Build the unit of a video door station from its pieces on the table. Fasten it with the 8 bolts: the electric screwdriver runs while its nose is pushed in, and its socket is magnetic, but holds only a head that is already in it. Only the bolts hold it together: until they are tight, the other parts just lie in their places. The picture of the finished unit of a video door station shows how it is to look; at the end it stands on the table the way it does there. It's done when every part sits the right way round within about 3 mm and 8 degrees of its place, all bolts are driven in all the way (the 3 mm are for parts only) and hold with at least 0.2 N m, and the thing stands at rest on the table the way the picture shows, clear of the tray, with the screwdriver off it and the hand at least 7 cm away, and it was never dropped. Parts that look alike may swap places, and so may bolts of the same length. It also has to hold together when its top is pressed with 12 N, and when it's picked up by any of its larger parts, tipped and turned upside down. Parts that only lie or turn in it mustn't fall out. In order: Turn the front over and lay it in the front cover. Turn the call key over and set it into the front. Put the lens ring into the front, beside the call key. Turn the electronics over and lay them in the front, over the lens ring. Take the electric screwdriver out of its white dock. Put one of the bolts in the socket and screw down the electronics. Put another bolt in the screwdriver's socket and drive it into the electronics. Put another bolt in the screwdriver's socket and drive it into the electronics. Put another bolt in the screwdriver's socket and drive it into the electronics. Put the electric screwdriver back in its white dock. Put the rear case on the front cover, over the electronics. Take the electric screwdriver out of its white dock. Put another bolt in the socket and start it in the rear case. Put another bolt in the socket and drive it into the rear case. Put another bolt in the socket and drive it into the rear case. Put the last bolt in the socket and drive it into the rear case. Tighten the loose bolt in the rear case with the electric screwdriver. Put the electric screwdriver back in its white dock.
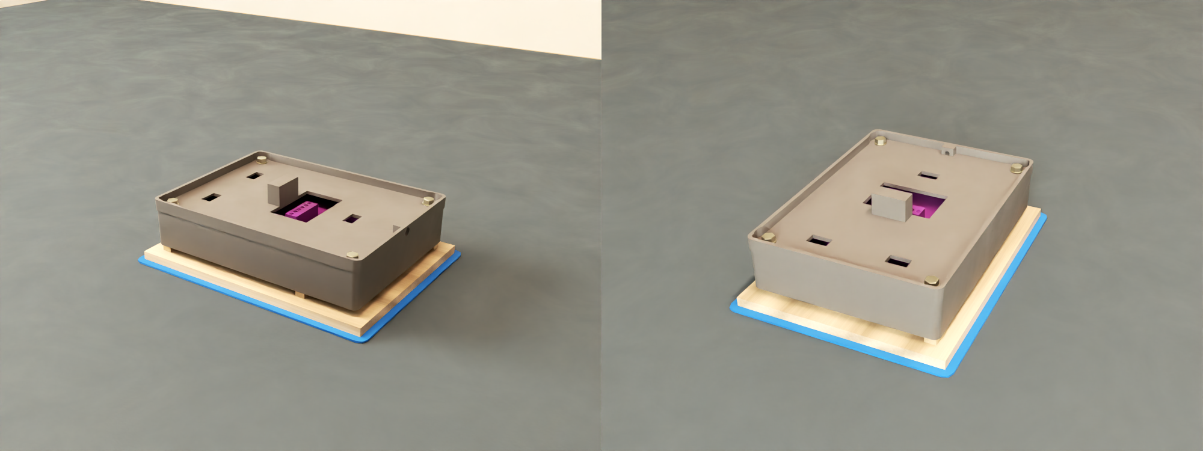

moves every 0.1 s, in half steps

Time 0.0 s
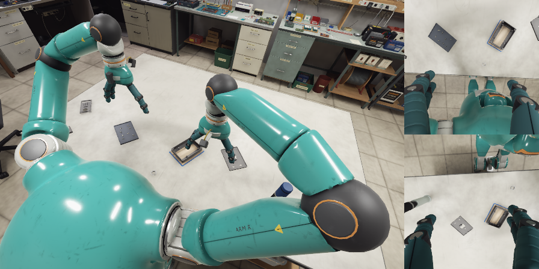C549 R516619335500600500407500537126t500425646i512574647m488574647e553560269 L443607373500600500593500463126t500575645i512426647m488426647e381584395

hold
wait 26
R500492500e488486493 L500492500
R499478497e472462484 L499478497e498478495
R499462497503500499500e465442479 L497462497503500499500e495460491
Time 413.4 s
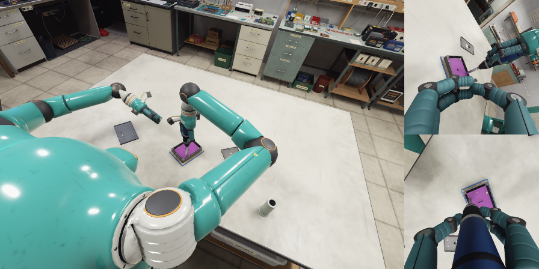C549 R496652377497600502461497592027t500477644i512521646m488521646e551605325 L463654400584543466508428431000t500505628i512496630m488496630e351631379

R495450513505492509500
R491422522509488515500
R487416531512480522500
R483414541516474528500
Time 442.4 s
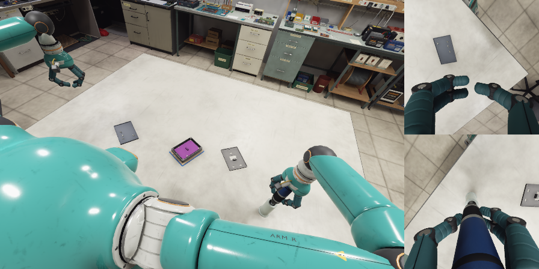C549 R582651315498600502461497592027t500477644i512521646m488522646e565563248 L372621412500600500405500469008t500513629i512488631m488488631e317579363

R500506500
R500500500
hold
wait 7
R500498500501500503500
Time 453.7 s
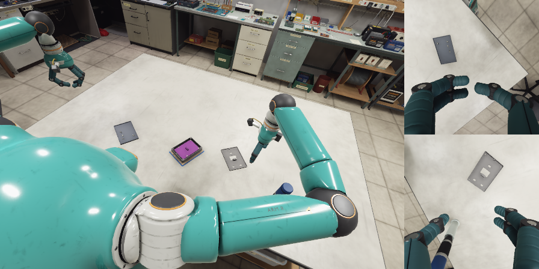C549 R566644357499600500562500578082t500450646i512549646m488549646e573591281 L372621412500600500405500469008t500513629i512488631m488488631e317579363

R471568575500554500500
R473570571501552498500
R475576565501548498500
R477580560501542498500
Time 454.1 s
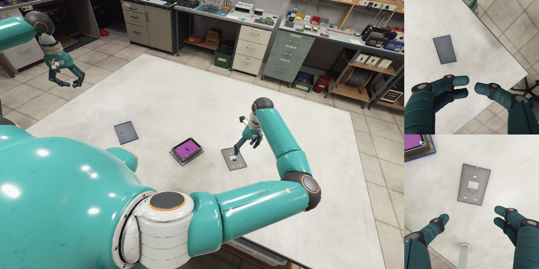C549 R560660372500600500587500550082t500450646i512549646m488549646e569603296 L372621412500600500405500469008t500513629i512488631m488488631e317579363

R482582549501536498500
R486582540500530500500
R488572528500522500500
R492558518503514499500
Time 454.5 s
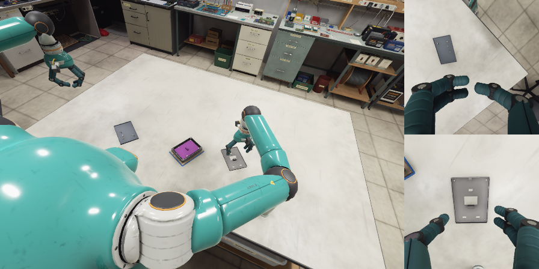C549 R557676380500600499595500531082t500450646i512549646m488549646e563613306 L372621412500600500405500469008t500513629i512488631m488488631e317579363

R496538509503508499500
R499522502
R500508500
R500504500
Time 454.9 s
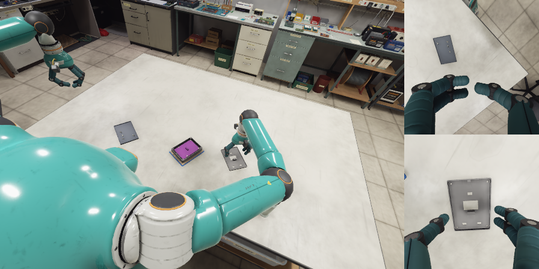C549 R557681381500600500596499529082t500450646i512549646m488549646e561616306 L372621412500600500405500469008t500513629i512488631m488488631e317579363

hold
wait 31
R500504500
R499512502
R499520502
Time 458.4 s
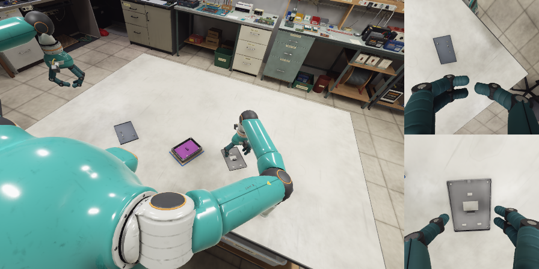C549 R557682381501600500596499529082t500450646i512549646m488549646e561616307 L372621412500600500405500469008t500513629i512488631m488488631e317579363

R499528502
R497528501
R497524501
R500516500
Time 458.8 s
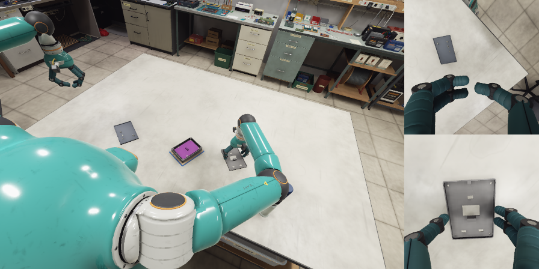C549 R556688381500600500596499529082t500450646i512549646m488549646e560619307 L372621412500600500405500469008t500513629i512488631m488488631e317579363

R500510500e500498504
R500506500
hold
hold
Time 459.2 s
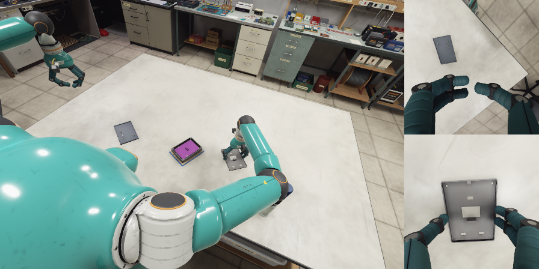C549 R556689381501600500596499529082t500450645i512549646m488549646e560619307 L372621412500600500405500469008t500513629i512488631m488488631e317579363

Rt500505500i500496500m500496500
Rt500507500i500495500m500495500
Ri500495500m500495500
Rt500503500i500495500m500495500
R500502500i500499500m500499500
Rt500498500i500499500m500498500
Rt500502500i500496500m500496500
Rt500506500i500493500m500493500
Rt500507500
Rm500493500
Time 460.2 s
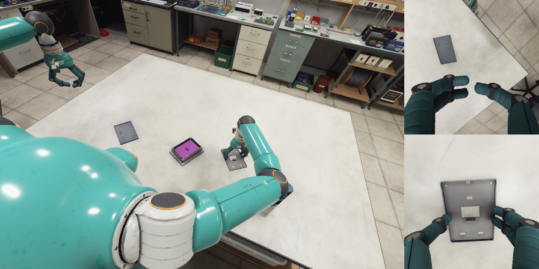C549 R557689381501600500596499529072t500455646i512545646m488545646e560619307 L372621412500600500405500469008t500513629i512488631m488488631e317579363

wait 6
R500500500
R500496500
R498490499500498500500
R495476502500496500500
R490466504500490500500
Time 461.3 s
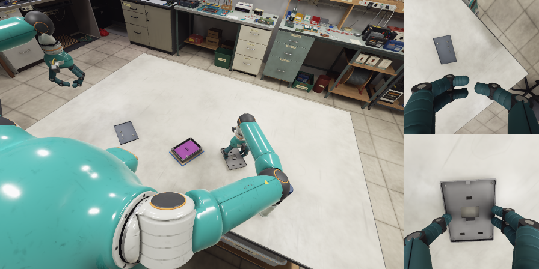C549 R556685382501600500595499531072t500454646i512544647m488544647e560618307 L372621412500600500405500469008t500513629i512488631m488488631e317579363

R478460506500480500500
R465458507500470500500
R452462510500460500500
R445468512498452499500
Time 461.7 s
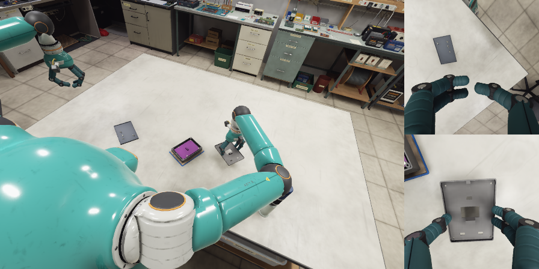C549 R547677383501600501584499554072t500454646i512544647m488544647e561614309 L372621412500600500405500469008t500513629i512488631m488488631e317579363

R440476514497448501500
R440482514499448502500
R440484514500448500500
R440486514500448500500
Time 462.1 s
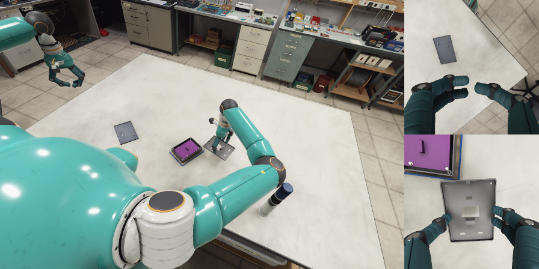C549 R534673386501600500556499583072t500454646i512544647m488544647e558613314 L372621412500600500405500469008t500513629i512488631m488488631e317579363

R440488514499448502500
R438490513499446502500e484490528
R441490512502448501500
R441490512502448501500
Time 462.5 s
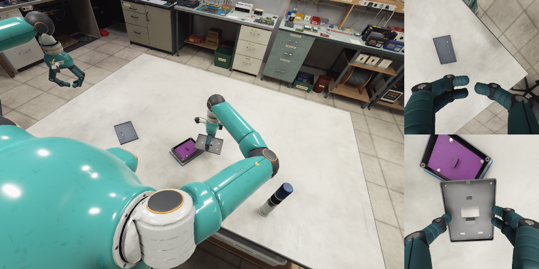C549 R521671389500600501519499598072t500454646i512544647m488544647e554612321 L372621412500600500405500469008t500513629i512488631m488488631e317579363

R441490512500448500500
R440492514500448500500
R440494514500448500500
R441496512500448500500
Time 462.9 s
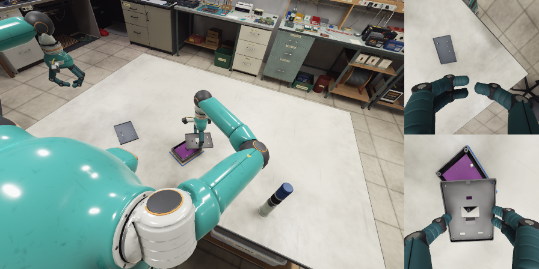C549 R508669392500600501480499598072t500454646i512544647m488544647e548611327 L372621412500600500405500469008t500513629i512488631m488488631e317579363

R441498512500448500500
R441504512500448500500
R443510513502450501500
R450516511502456501500
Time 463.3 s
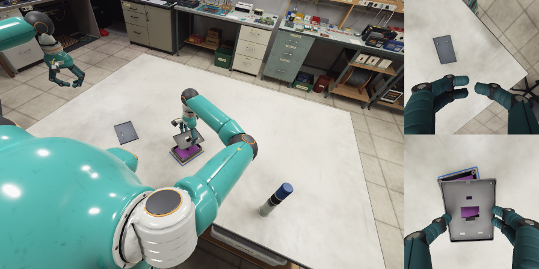C549 R495670395499600501444499583072t500454646i512544647m488544647e541611333 L372621412500600500405500469008t500513629i512488631m488488631e317579363

R462520508500468500500
R474520504500478500500
R488516504500488500500
R496512500500494500500
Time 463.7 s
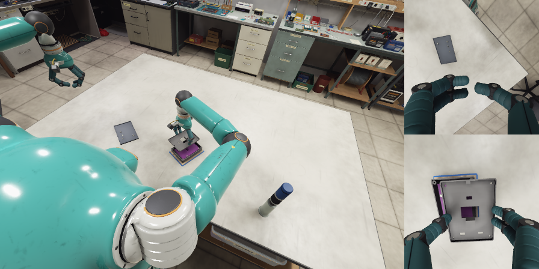C549 R491674396500600501433499574072t500454646i512544647m488544647e536613336 L372621412500600500405500469008t500513629i512488631m488488631e317579363

R498506499
R500502500
hold
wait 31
R502502496
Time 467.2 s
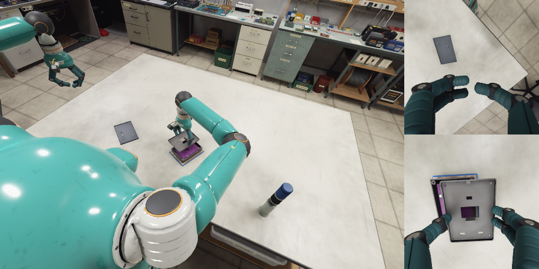C549 R491675396500600501432499574072t500454646i512544647m488544647e536614336 L372621412500600500405500469008t500513629i512488631m488488631e317579363

R506504490
R512508481
R516512476
R517514475
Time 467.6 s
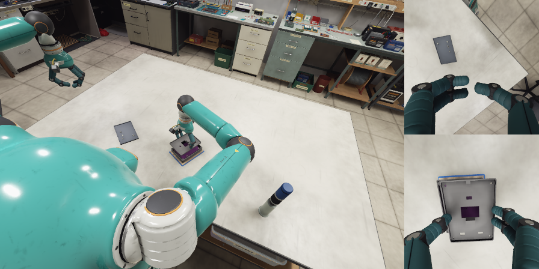C549 R493677391500600501432499574072t500454646i512544647m488544647e540615333 L372621412500600500405500469008t500513629i512488631m488488631e317579363

R514516476e522502479
R511516483
R506512492499500502500
R502512496
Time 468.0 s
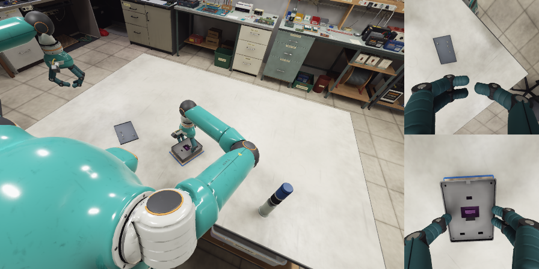C549 R495680388499600501432499574072t500454646i512544647m488544647e543616330 L372621412500600500405500469008t500513629i512488631m488488631e317579363

R500506500
R500504500
R500504500
hold
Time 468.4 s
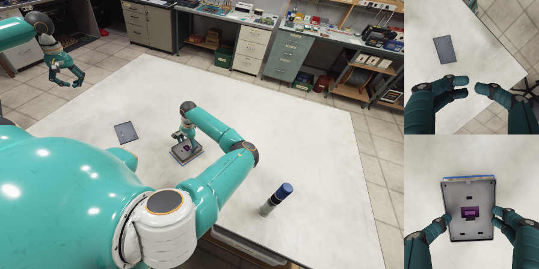C549 R495681388499600501432499574072t500454646i512544647m488544647e543616330 L372621412500600500405500469008t500513629i512488631m488488631e317579363

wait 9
Rt500506500i500495500m500495500
Rt500501500i500499500m500499500
Rt500497500i500503500m500503500
Ri500504500m500504500
Rt500496500i500504500m500504500
Rt500498500
hold
hold
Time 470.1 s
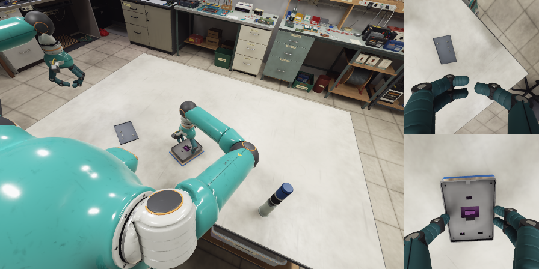C549 R495681388499600501432499574079t500451646i512548647m488548647e543616330 L372621412500600500405500469008t500513629i512488631m488488631e317579363

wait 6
R500496500
R500490500
R500478500
R500468500
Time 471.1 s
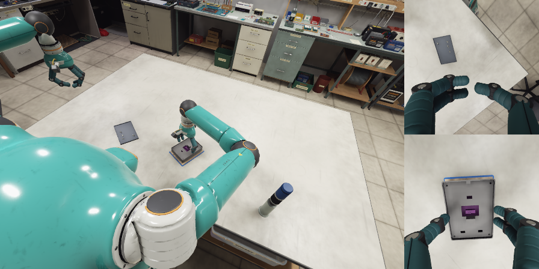C549 R495679388499600501432499574079t500451646i512548647m488548647e543615330 L372621412500600500405500469008t500513629i512488631m488488631e317579363

R500466500
R498470499
R498482499500500500500
hold
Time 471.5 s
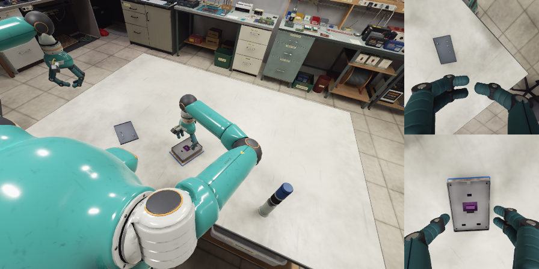C549 R495673388499600501432499574079t500451646i512548647m488548647e544612330 L372621412500600500405500469008t500513629i512488631m488488631e317579363

hold
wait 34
R506494496
R513488490500502500500
R526476480t500499500i500501500m500501500
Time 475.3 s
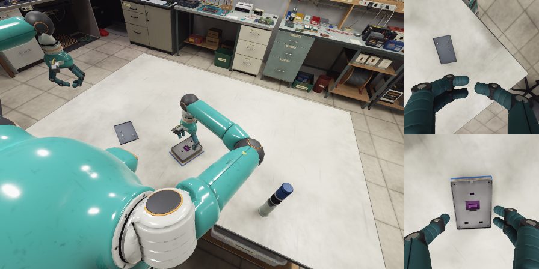C549 R497671387499600501433499574079t500451646i512548647m488548647e545612329 L372621412500600500405500469008t500513629i512488631m488488631e317579363

R537466470500504500500
R550456458500506500500
R560452449500506500500
R564450445500508500500t500499500i500501500m500501500
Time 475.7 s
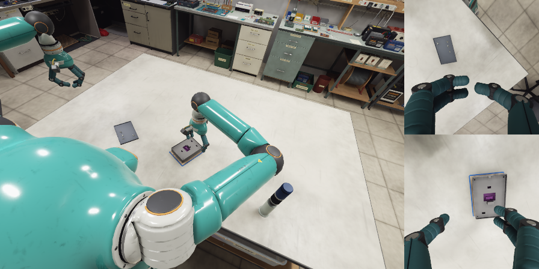C549 R508661377499600502436498577081t500450646i512548647m488548647e555607320 L372621412500600500405500469008t500513629i512488631m488488631e317579363

R566450445498508499500
R567452443498508499500i500501500m500501500e547458433
R567454443498508499500
R568456442498508499500i500501500m500501500
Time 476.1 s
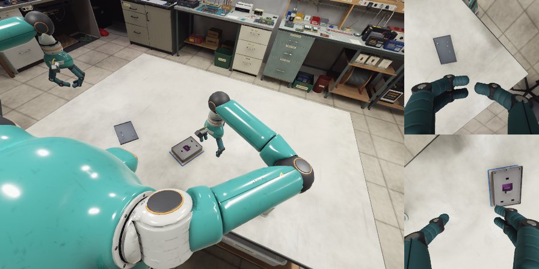C549 R523650365500600502441499581082t500450646i512549647m488549647e566599305 L372621412500600500405500469008t500513629i512488631m488488631e317579363

R570458441497508501500
R570460441497508501500
R570460442500506500500
R570460442500508500500
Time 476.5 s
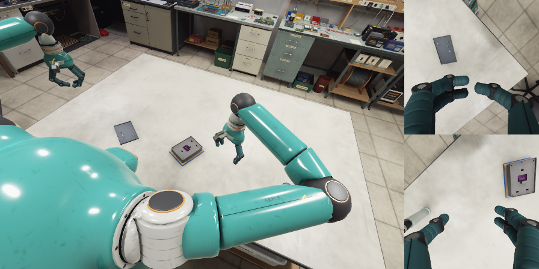C549 R539641352499600502446498584083t500450646i512550647m488550647e572590287 L372621412500600500405500469008t500513629i512488631m488488631e317579363

R570460441498508499500
R570460441498508499500
R570460442498508499500
R570462442498508499500
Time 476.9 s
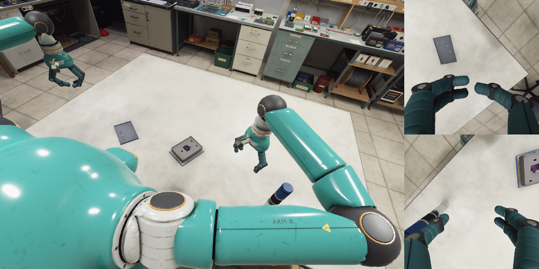C549 R554633339500600501451499587083t500450646i512550647m488550647e573579268 L372621412500600500405500469008t500513629i512488631m488488631e317579363

R570464441500508500500
R570466441500508500500
R573468439498508499500
R571474443498508499500
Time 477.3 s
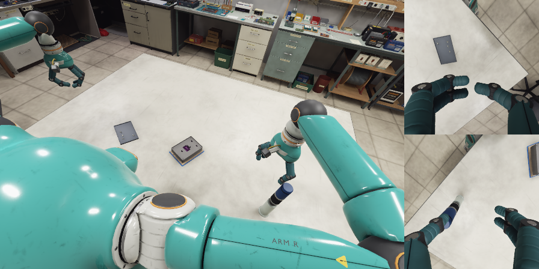C549 R570625325500600500456500590083t500450646i512550647m488550647e567567252 L372621412500600500405500469008t500513629i512488631m488488631e317579363

R569484444500508500500
R559498451500506500500
R543514464499504497500
R527534477499504497500
